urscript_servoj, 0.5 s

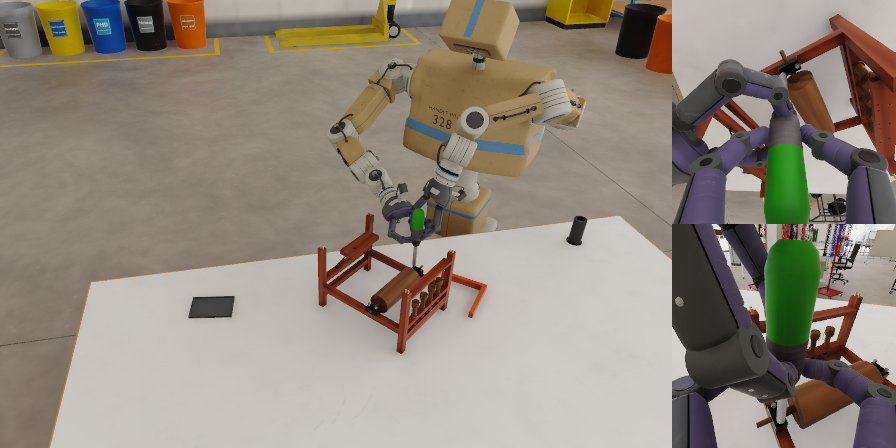R joints 63 13 -72 75 -14 -8 151, 573 85 186, 53 81 -24, 83 -55 0, 23, tips 0 -19 129, 0 20 129. L joints 119 3 -124 69 -48 22 41, 566 77 208, 34 -22 -91, 55 83 0, 23, tips 0 21 145, 0 -19 145. Torso joints 446. Base. Camera 1643 503 1006, -70 -44 -56, -54 84 1
servoj([1.0966, 0.2327, -1.2618, 1.3163, -0.2382, -0.1464, 2.6331]) # right
rq_move(208) # right
set_thumb([0.000, -0.019, 0.129]) # right
set_index([0.000, 0.020, 0.129]) # right
servoj([2.0744, 0.0598, -2.1629, 1.1960, -0.8320, 0.3839, 0.7153]) # left
rq_move(208) # left
set_thumb([0.000, 0.021, 0.145]) # left
set_index([0.000, -0.019, 0.145]) # left
set_torso([0.446])
set_base([0.000, 0.000, 0.0000])

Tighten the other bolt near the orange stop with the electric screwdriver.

servoj([1.0927, 0.2313, -1.2627, 1.3120, -0.2347, -0.1453, 2.6300]) # right
rq_move(237) # right
set_thumb([0.000, -0.007, 0.124]) # right
set_index([0.000, -0.001, 0.116]) # right
servoj([2.0710, 0.0621, -2.1641, 1.1980, -0.8314, 0.3809, 0.7152]) # left
rq_move(238) # left
set_thumb([0.000, -0.001, 0.135]) # left
set_index([0.000, 0.013, 0.129]) # left
set_base([0.000, 0.000, 0.0001])
